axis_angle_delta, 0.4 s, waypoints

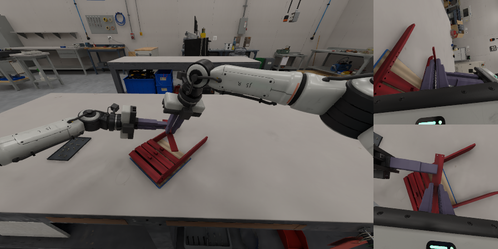R 554 82 132, 22 40 -89, 35 -88 -31, 14. L 597 118 123, 35 -88 -31, 4 -32 95, 4. Base. Camera 158 3 438, 82 3 -57, 4 -100 0

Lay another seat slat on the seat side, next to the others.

right position: 0.0 0.0 0.1; rotation: 0.85 -0.50 0.18 0.1; gripper: 0.0
left rotation: 0.92 -0.33 -0.21 0.7; gripper: 1.9
base: 0.0 0.0 0.0
